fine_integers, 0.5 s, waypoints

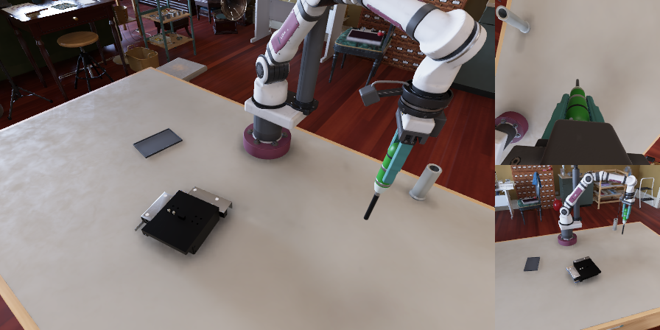R 213 410 275, -1 0 -100, 94 33 0, 31. Camera 693 424 652, -59 -43 -68, -60 80 1
21263,40955,27476,-18112,-25572,7,3079

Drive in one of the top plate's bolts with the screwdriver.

35640,27644,26436,-24503,-19679,61,0
